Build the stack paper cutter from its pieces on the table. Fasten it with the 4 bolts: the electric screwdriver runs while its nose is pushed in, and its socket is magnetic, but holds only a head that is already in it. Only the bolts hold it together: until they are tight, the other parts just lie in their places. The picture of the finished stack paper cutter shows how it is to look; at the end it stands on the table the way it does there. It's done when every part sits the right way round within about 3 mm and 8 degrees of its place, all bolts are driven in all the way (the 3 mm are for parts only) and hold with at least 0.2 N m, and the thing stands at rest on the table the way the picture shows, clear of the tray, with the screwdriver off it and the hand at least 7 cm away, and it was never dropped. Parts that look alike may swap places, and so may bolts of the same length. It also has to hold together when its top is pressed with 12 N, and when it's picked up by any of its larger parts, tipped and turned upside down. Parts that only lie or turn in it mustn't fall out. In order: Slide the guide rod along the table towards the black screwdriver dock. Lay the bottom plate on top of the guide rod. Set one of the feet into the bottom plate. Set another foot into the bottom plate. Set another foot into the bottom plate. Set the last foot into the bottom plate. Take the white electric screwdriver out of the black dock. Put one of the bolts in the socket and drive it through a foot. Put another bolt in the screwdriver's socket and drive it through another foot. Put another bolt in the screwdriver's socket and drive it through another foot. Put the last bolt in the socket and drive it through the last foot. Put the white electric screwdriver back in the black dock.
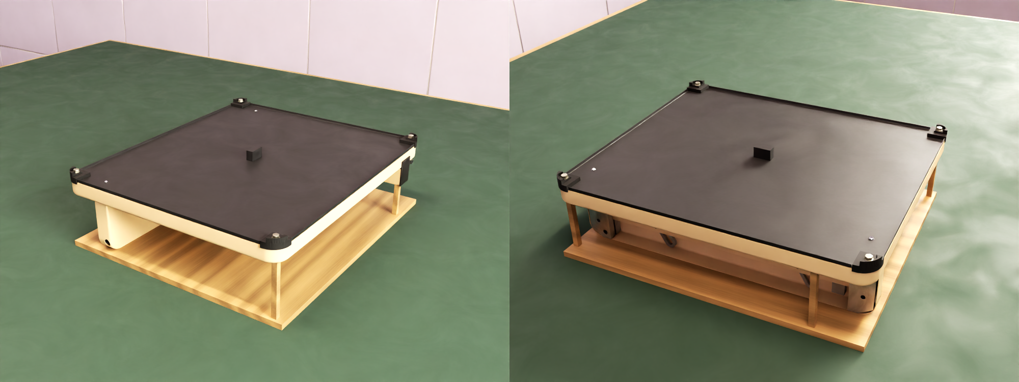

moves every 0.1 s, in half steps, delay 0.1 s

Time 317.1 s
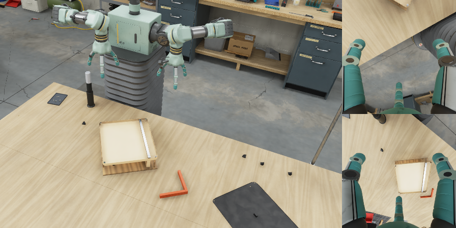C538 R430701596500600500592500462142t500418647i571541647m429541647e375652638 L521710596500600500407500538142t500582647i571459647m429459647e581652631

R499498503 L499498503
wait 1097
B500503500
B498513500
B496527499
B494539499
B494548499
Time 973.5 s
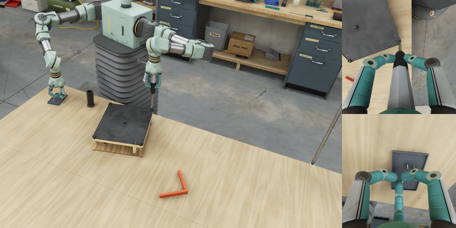C538 R352783639500600500419500559010t500487633i511506633m489506632e326688695 L494727603498600500497500600022t500520646i515492646m481490646e561682626

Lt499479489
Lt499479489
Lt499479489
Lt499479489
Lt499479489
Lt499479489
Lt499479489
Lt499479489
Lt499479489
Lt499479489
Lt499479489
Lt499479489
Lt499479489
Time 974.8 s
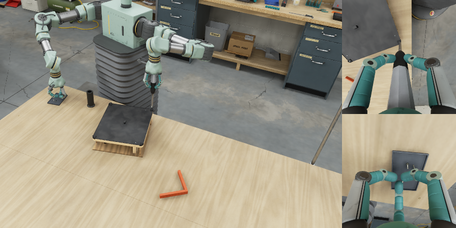C538 R352783639500600500419500559010t500487633i511506633m489506632e326688695 L494727603498600500497500600022t500520646i515492646m481490646e561682626

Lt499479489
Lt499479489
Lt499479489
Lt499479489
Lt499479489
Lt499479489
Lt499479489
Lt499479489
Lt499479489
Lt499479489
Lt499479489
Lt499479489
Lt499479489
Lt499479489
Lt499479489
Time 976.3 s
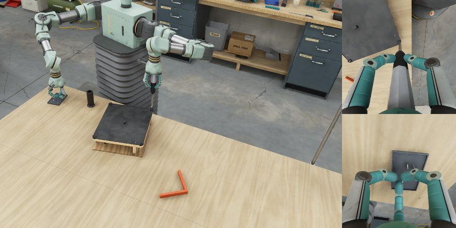C538 R352783639500600500419500559010t500487633i511506633m489506632e326688695 L494727603498600500497500600022t500520646i515492646m481490646e561682626

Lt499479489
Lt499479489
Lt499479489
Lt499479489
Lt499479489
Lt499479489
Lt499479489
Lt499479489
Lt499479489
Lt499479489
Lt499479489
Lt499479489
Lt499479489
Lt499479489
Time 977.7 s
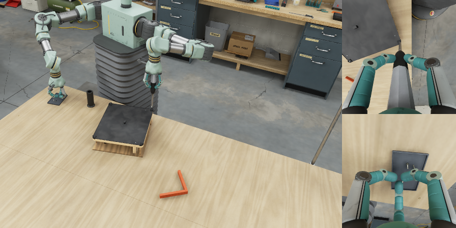C538 R352783639500600500419500559010t500487633i511506633m489506632e326688695 L494727603498600500497500600022t500520646i515492646m481490646e561682626

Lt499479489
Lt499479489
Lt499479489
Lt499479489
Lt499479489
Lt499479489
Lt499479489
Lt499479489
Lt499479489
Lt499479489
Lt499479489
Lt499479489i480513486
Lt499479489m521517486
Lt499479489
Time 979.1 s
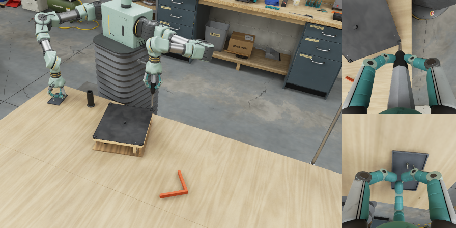C538 R352783639500600500419500559010t500487633i511506633m489506632e326688695 L494727603498600500497500600022t500520646i514492646m481490646e561682626

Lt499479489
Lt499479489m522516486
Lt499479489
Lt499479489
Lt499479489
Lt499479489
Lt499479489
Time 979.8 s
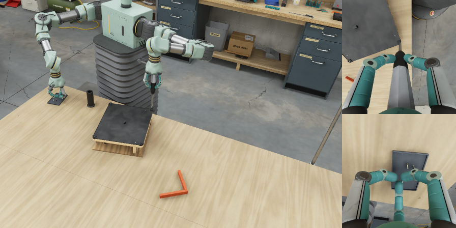C538 R352783639500600500419500559010t500487633i511506633m489506632e326688695 L494727603498600500497500600022t500520646i514492646m481490646e561682626

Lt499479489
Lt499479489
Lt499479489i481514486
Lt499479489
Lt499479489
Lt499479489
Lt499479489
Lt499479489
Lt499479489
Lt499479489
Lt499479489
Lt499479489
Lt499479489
